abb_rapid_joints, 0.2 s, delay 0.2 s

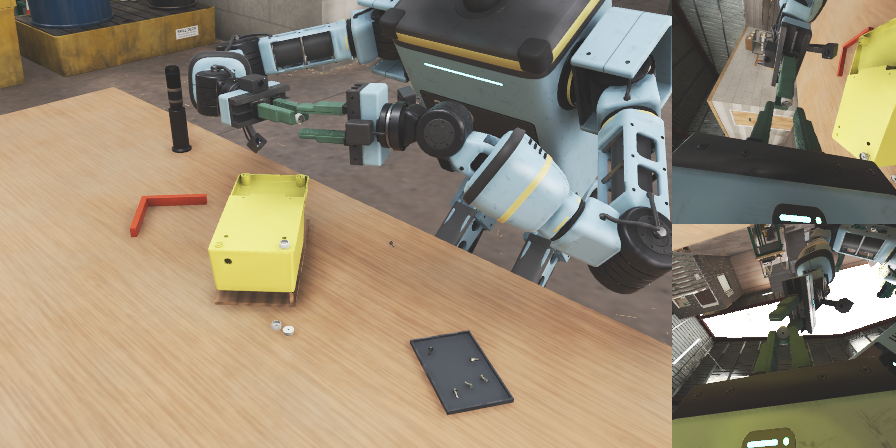R joints 105 47 -71 99 -12 40 -84, 536 -52 291, 0 100 8, -100 1 -1, 16. L joints 90 33 -50 118 -116 34 -83, 538 -21 290, 42 -90 -8, 0 9 -100, 28. Torso joints 330. Base. Camera 1160 668 656, -61 -61 -51, -71 70 0
T_ROB_R: MoveAbsJ [105.0,46.8,-71.2,99.4,-12.2,39.7,-84.0], vmax, fine, tool0;
T_ROB_R: g_MoveTo 16.1;
T_ROB_L: MoveAbsJ [90.5,33.4,-50.4,117.7,-116.4,33.9,-83.3], vmax, fine, tool0;
T_ROB_L: g_MoveTo 28.1;
Set_torso [330.4];
Set_base [0.0,0.0,0.0];

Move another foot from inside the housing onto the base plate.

T_ROB_R: g_MoveTo 11.3;
T_ROB_L: MoveAbsJ [90.3,32.3,-50.7,117.3,-117.7,34.3,-82.6], vmax, fine, tool0;
Set_base [0.0,0.1,0.0];
